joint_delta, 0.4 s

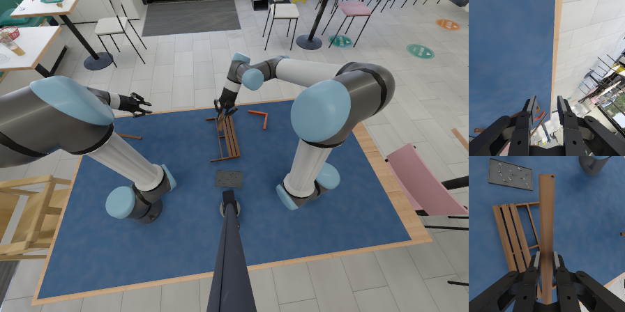R joints 19 15 101 101 61 25, 458 -15 178, -37 40 -84, 24 91 33, 18. L joints -32 5 124 129 48 -132, 590 402 158, 35 -57 -74, 90 -3 45, 34. Camera -99 -8 843, 43 -6 -90, -13 -99 0

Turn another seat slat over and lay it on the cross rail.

R583492528588652560490 L460527424433648420500
